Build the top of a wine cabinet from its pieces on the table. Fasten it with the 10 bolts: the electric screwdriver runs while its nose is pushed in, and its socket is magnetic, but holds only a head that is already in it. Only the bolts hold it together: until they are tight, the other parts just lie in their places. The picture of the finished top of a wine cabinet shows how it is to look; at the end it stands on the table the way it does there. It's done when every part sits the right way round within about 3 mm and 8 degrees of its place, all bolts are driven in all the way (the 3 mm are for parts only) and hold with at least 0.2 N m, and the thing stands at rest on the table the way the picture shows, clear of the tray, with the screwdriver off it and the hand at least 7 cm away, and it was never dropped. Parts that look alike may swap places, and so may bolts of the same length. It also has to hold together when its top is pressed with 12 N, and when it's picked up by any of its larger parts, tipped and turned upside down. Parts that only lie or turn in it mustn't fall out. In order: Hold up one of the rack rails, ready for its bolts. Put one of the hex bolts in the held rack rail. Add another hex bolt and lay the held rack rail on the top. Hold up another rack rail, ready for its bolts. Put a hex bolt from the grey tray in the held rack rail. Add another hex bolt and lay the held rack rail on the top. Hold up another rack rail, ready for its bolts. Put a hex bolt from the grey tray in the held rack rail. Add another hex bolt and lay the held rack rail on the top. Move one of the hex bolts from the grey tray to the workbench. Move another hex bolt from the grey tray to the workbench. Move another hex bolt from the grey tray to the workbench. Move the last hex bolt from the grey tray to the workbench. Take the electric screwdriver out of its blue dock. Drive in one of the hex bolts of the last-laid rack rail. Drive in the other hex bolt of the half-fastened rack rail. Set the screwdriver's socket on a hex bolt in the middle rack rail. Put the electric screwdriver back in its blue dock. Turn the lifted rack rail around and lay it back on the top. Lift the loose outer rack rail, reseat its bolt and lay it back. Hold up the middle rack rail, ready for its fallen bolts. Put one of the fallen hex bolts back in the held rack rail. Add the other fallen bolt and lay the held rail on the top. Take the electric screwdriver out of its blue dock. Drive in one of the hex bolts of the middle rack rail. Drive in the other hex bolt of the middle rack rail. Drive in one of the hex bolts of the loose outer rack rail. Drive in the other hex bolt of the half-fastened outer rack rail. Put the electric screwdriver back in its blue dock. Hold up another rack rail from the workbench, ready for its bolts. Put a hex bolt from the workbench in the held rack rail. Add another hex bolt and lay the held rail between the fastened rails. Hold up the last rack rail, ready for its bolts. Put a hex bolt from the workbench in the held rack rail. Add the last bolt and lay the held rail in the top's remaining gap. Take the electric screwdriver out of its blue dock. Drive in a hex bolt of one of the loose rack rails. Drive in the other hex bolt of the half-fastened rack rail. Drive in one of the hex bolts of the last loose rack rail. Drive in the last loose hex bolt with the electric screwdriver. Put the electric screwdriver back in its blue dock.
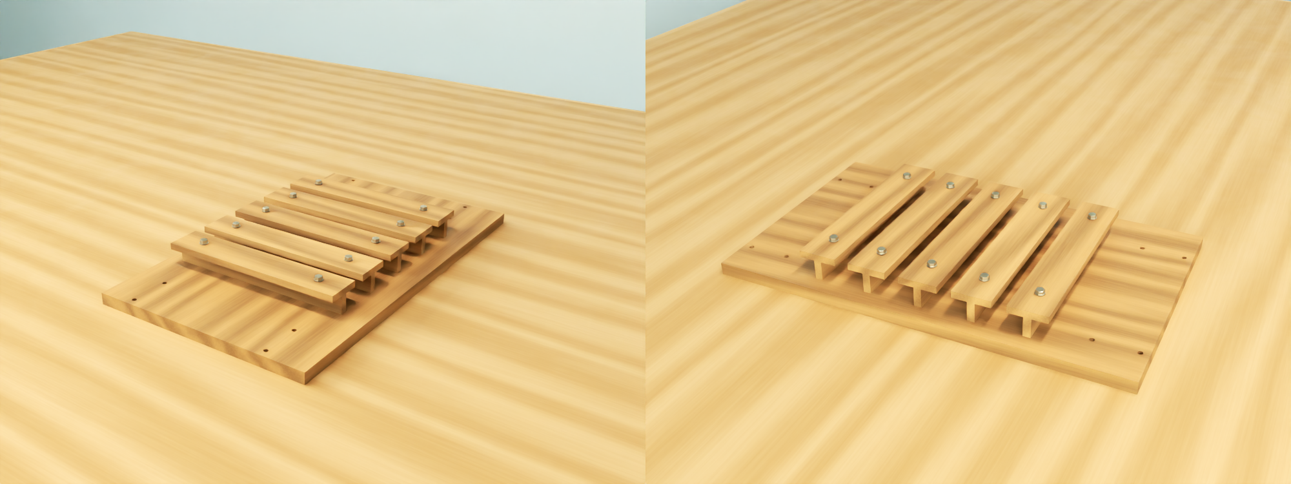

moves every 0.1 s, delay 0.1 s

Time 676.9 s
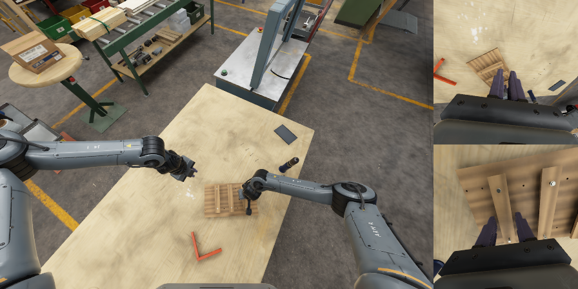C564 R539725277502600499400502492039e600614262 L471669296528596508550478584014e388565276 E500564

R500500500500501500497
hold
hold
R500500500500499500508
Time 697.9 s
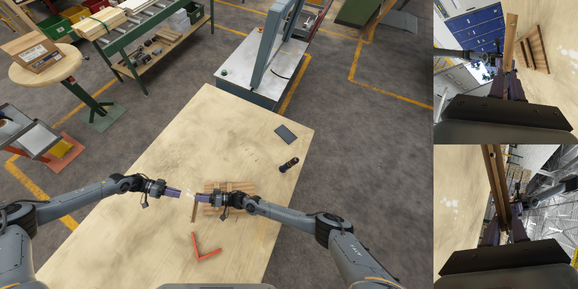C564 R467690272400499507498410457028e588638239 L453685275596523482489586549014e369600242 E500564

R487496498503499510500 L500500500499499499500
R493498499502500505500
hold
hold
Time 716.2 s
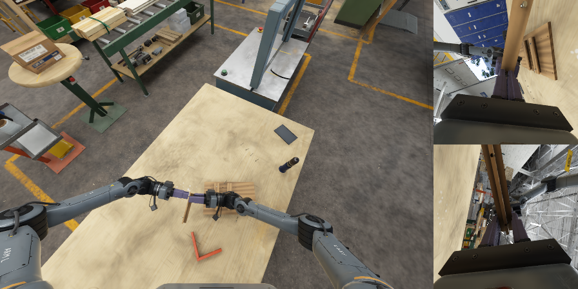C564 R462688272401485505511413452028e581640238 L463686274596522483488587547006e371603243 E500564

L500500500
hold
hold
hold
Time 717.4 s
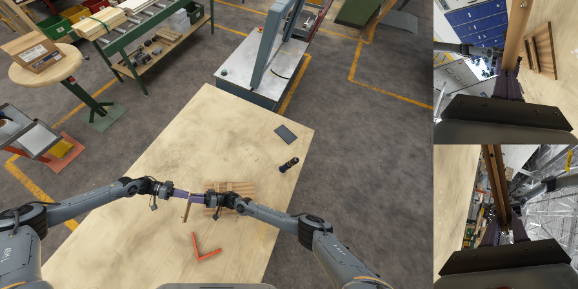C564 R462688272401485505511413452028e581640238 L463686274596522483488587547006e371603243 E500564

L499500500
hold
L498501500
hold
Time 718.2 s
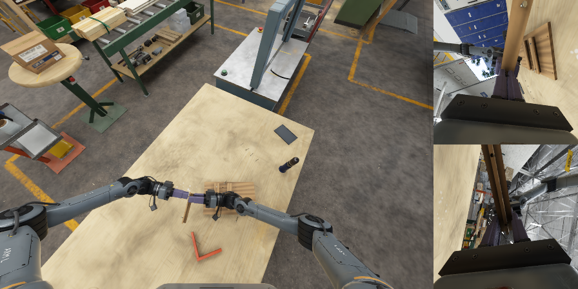C564 R461688272401485505511413452028e581640238 L463686274596522483489587547006e371603243 E500564

L497501501
hold
L497501500
hold
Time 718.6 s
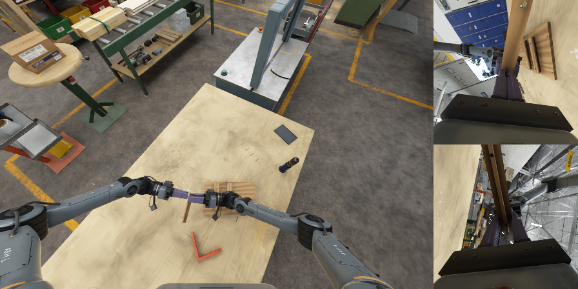C564 R461688272401486505510413453028e581640238 L463686274596521483489588547006e371604243 E500564

hold
hold
hold
hold
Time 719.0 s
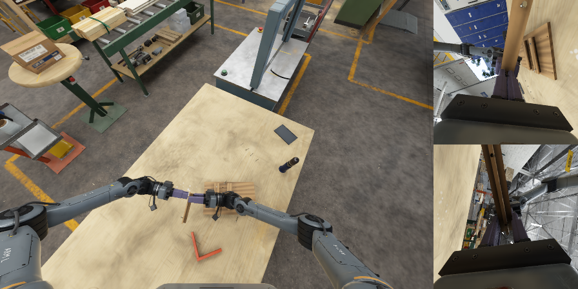C564 R461688272401486505510413453028e581640238 L463686274596521483489588547006e371604243 E500564

hold
hold
hold
hold
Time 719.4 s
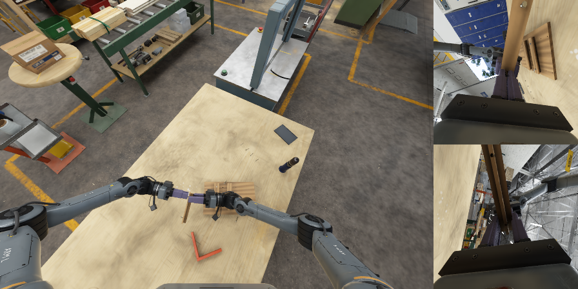C564 R461688272401486505510413453028e581640238 L463686274596521483489588547006e371604243 E500564

hold
hold
hold
hold
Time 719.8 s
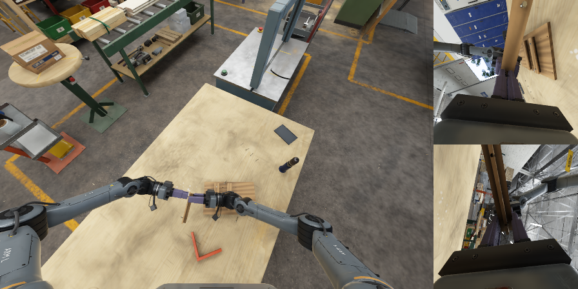C564 R461688272401486505510413453028e581640238 L463686274596521483489588547006e371603243 E500564

hold
hold
hold
hold
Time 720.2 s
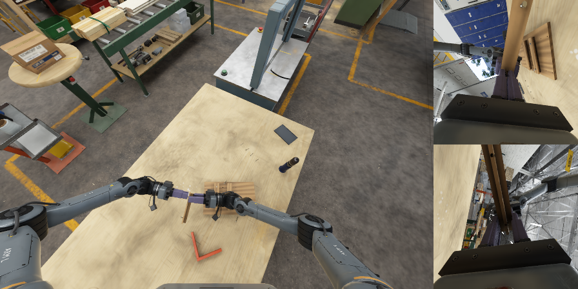C564 R461688272401486505510413453028e581640238 L463686274596521483489588547006e371603243 E500564

hold
hold
hold
hold
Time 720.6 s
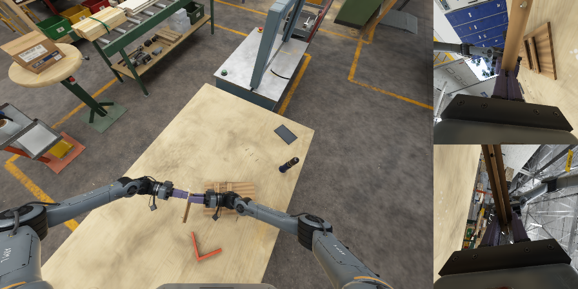C564 R461688272401486505510413453028e581640238 L463686274596521483489588547006e371603243 E500564

hold
hold
hold
hold
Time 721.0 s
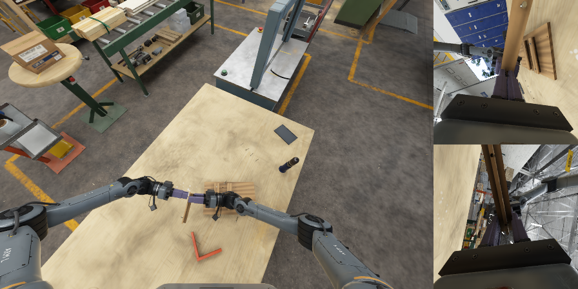C564 R461688272401486505510413453028e581640238 L463686274596521483489588547006e371603243 E500564

hold
hold
hold
hold
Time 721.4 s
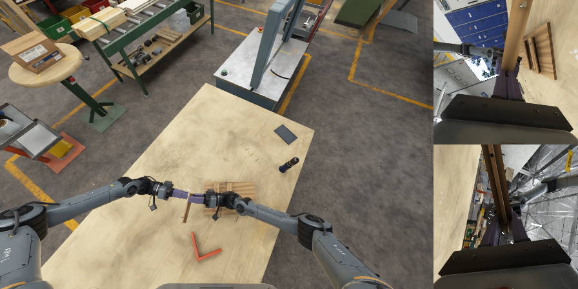C564 R461688272401486505510413453028e581640238 L463686274596521483489587547006e371603243 E500564

hold
hold
hold
hold
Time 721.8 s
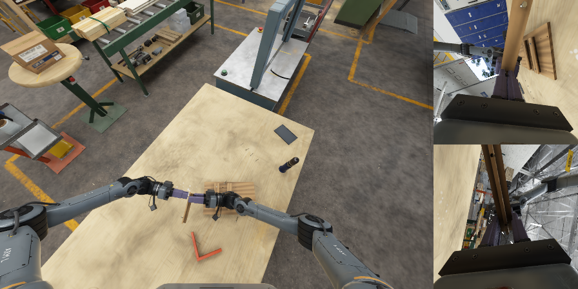C564 R461688272401486505510413453028e581640238 L463686274596521483489588547006e371603243 E500564

hold
hold
hold
hold
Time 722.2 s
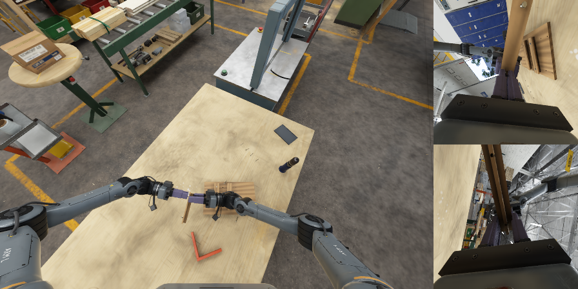C564 R461688272401486505510413453028e581640238 L463686274596521483489588547006e371603243 E500564

hold
hold
hold
hold
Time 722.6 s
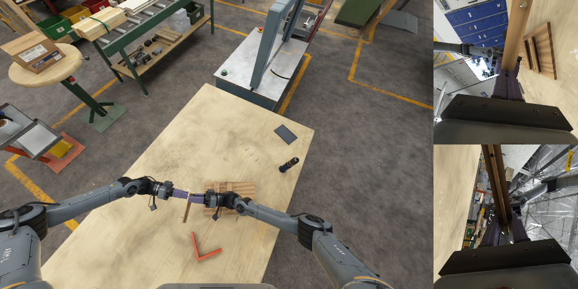C564 R461688272401486505510413453028e581640238 L463686274596521483489588547006e371603243 E500564

hold
hold
hold
hold
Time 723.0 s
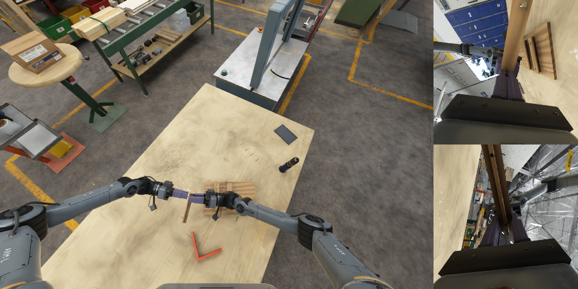C564 R461688272401486505510413453028e581640238 L462686274596521483489587547006e371603243 E500564

hold
hold
hold
hold
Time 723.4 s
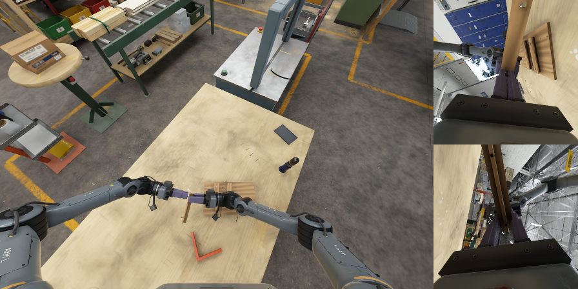C564 R461688272401486505510413453028e581640238 L462686274596521483489587547006e371603243 E500564

hold
hold
hold
hold
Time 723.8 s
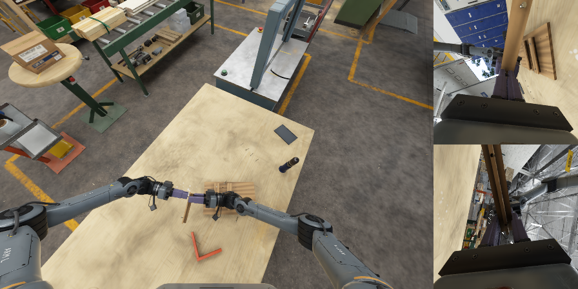C564 R461688272401486504510413453028e581640238 L462686274596522483489587547006e371603243 E500564

hold
hold
hold
hold
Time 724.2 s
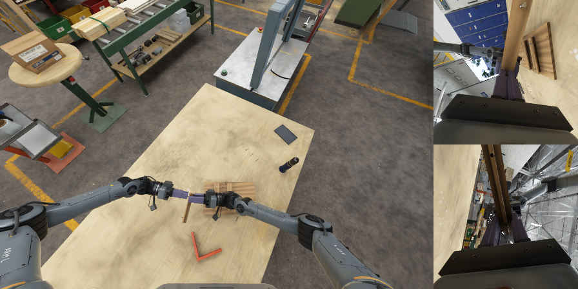C564 R461688272401486505510413453028e581640238 L462686274596522483489588547006e371603243 E500564

hold
hold
hold
hold
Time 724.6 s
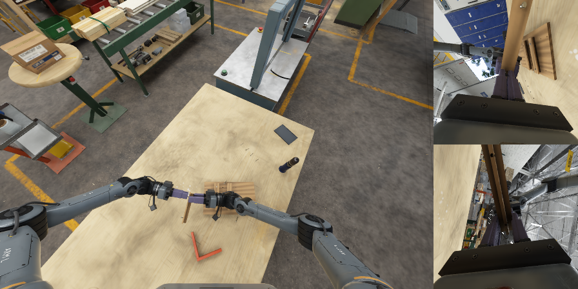C564 R461688272401486505510413453028e581640238 L462686274596522483489587547006e371603243 E500564

hold
hold
hold
hold
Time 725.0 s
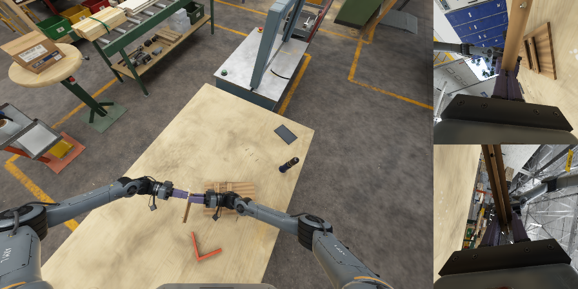C564 R461688272401486505510413453028e581640238 L462686274596521483489588547006e371603243 E500564

hold
hold
hold
hold
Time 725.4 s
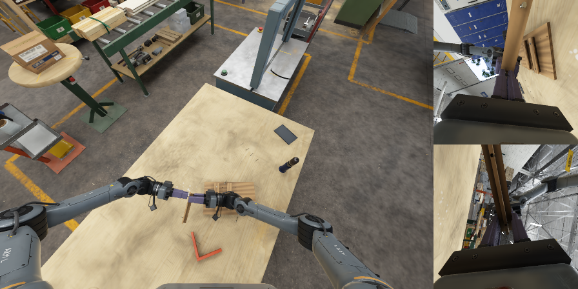C564 R461688272401486505510413453028e581640238 L462686274596521483489587547006e371603243 E500564

hold
hold
hold
hold
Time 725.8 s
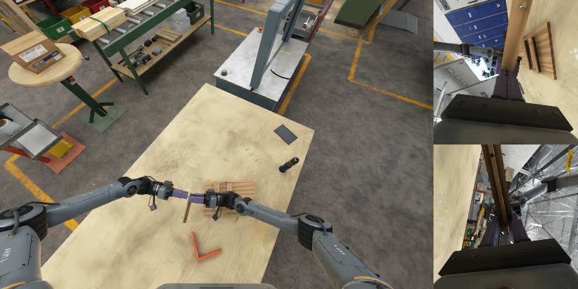C564 R461688272401486505510413453028e581640238 L462686274596521483489587547006e371603243 E500564

hold
hold
hold
hold
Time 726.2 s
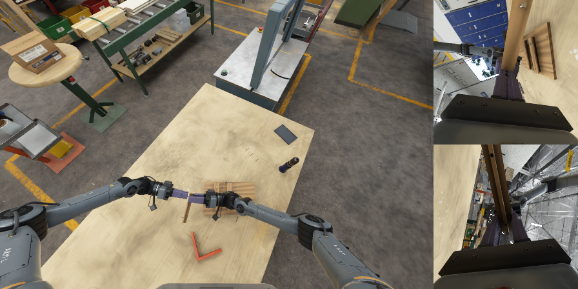C564 R461688272401486505510413453028e581640238 L462686274596521483489587547006e371603243 E500564

hold
hold
hold
hold
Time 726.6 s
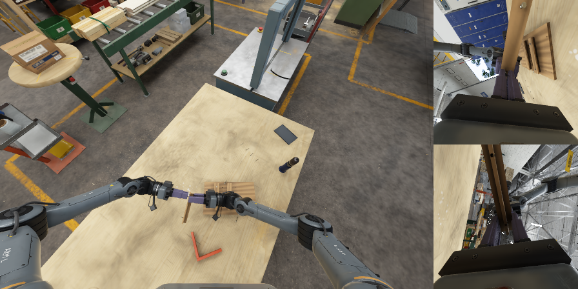C564 R461688272401486505510413453028e581640238 L462686274596522483489587547006e371603243 E500564

hold
hold
hold
hold
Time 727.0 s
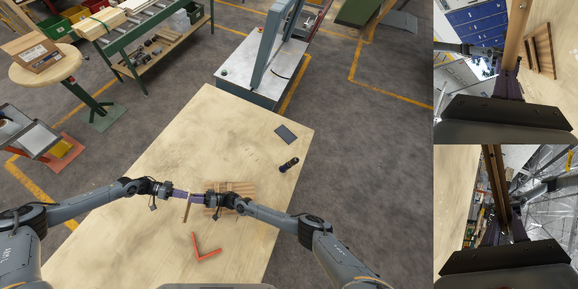C564 R461688272401486505510413453028e581640238 L462686274596522483489587547006e371603243 E500564

hold
hold
hold
hold
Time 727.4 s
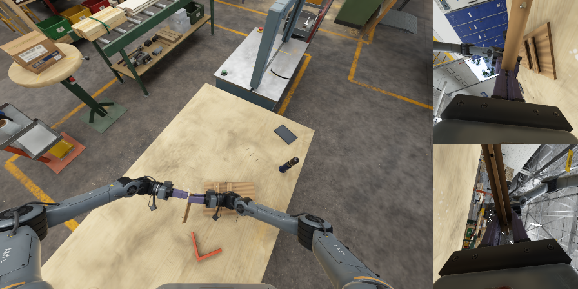C564 R461688272401486505510413453028e581640238 L462686274596522483489587547006e371603243 E500564

hold
hold
hold
hold
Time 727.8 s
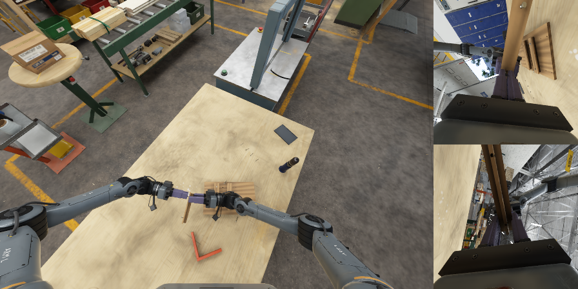C564 R461688272401486505510413453028e581640238 L462686274596522483489587547006e371603243 E500564

hold
hold
hold
hold
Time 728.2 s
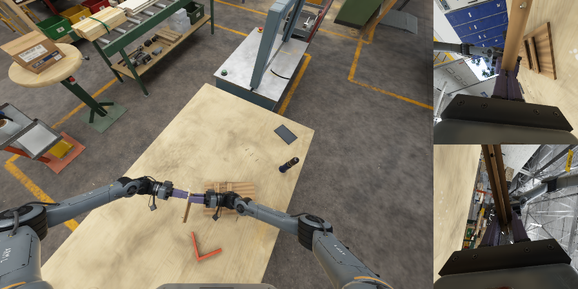C564 R461688272401486505510413453028e581640238 L462686274596521483489587547006e371603243 E500564

hold
hold
hold
hold
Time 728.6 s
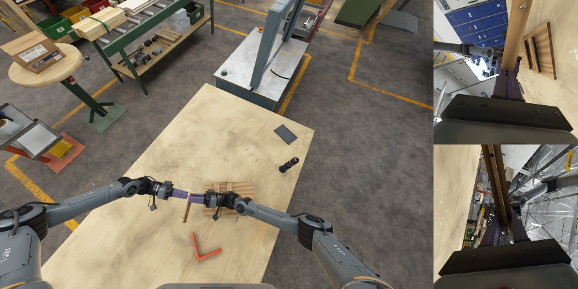C564 R461688272401486505510413453028e581640238 L462686274596522483489587547006e371603243 E500564

hold
hold
hold
hold
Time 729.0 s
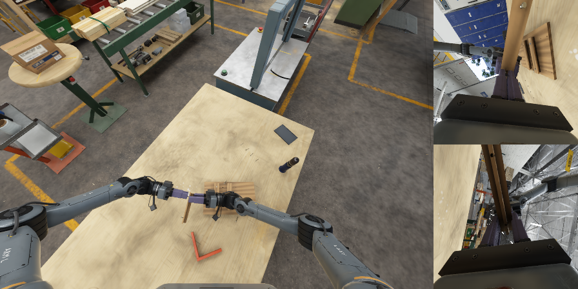C564 R461688272401486505510413453028e581640238 L462686274596522483489587547006e371603243 E500564

hold
hold
hold
hold
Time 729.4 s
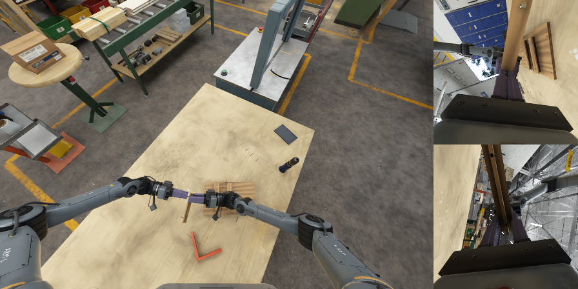C564 R461688272401486505510413452028e581640238 L462686274596521483489587547006e371603243 E500564

hold
hold
hold
hold
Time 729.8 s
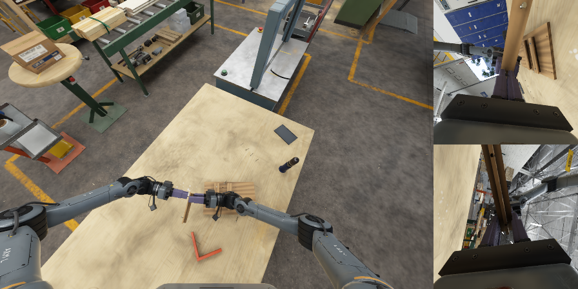C564 R461688272401486505510413453028e581640238 L462686274596521483489587547006e371603243 E500564

hold
hold
hold
hold
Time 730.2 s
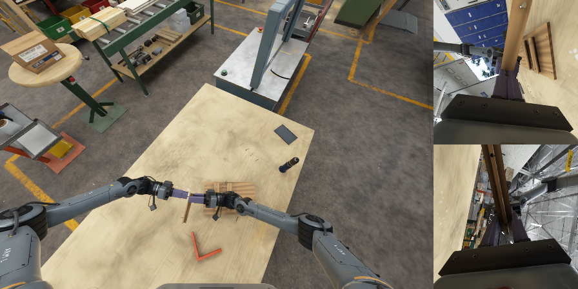C564 R461688272401486505510413452028e581640238 L462686274596522483489587547006e371603243 E500564

hold
hold
L498501500
hold
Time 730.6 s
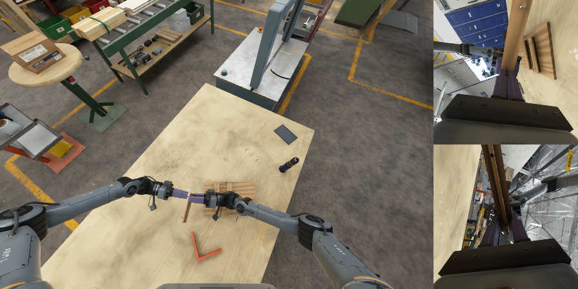C564 R461688272401486505510413452028e581640238 L462686274596521483489587547006e371603243 E500564

hold
hold
hold
hold
